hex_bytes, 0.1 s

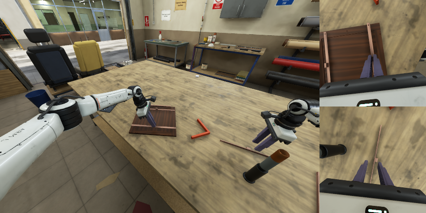R 507 501 309, -6 100 3, 40 -1 92, 37. L -41 528 473, 35 94 -4, -8 -1 -100, 7. Base. Camera 1337, 0 62 78, 100 0 0

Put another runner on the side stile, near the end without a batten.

74D8098188077BE826B0B800800800800800800FFF800800800
